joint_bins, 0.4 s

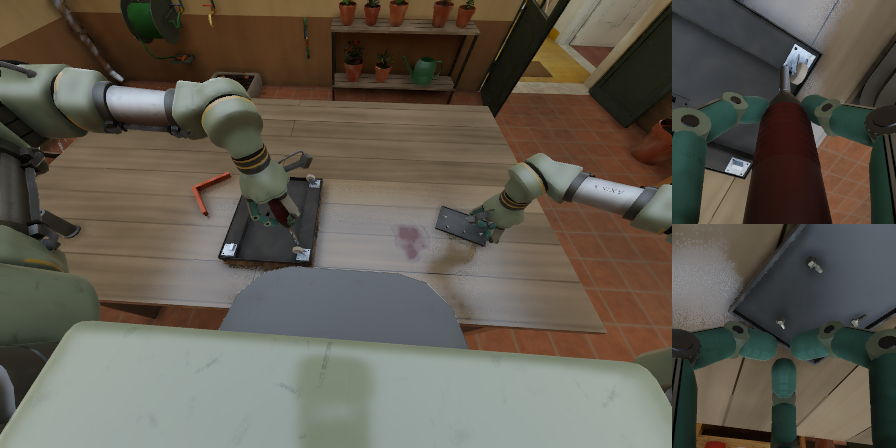R joints 80 62 -103 100 -133 86 -152, 467 -420 788, 6 -15 -99, 98 -17 8, 11, tips 0 -14 133, 12 7 133, -12 7 132. L joints 101 44 -103 127 -106 86 -65, 374 144 937, -9 -16 -98, -49 -85 18, 25, tips 0 22 145, 17 -10 145, -18 -9 144. Torso joints 344. Base. Camera 95 4 1365, 53 4 -85, 7 -100 0

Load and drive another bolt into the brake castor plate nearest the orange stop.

128 128 127 128 127 129 128 20 128 128 128 128 128 128 128 128 128 128 128 128 128 128 128 128 18 128 128 128 128 128 128 128 128 128 128 128 128 128
